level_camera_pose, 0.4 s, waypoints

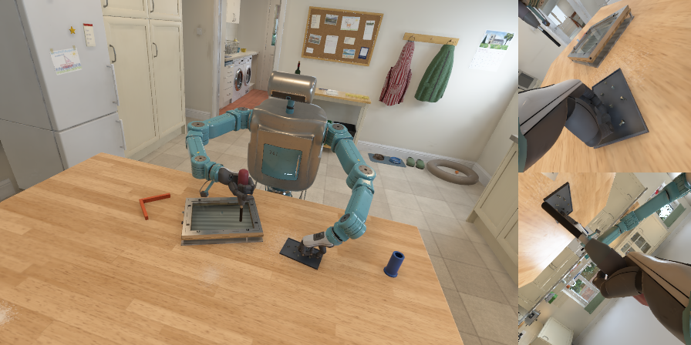R 18 477 705, 43 0 -90, 90 1 43, 0, tips 35 62 103, 20 35 71, 5 34 71. L 261 736 711, 1 100 0, 98 -1 -18, 0, tips 18 -39 106, 19 -52 108, 7 -44 66. Base. Camera 1501, 5 48 87, 99 -10 0
R504619426543500410590501543000t500500500i500500500m500500500 L565684428501600500598499482000t500500500i500500500m500500500 B500500500

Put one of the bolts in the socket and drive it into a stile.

R504619426543501410590501543000t499503499i503512486m501509485 L565682428t500499499i500501499m500501502
